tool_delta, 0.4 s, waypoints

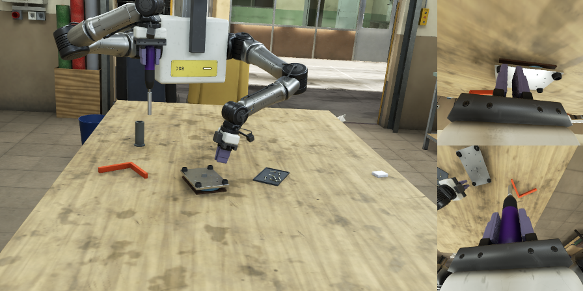R -209 210 1499, 1 100 0, -94 1 -35, 32. L 44 561 1586, -22 97 -9, 34 -1 -94, 13. Base. Camera 633, 2 31 95, 100 -6 0

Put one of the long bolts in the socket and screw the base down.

R500500499500500500468 L574506490512507558500 B500500500
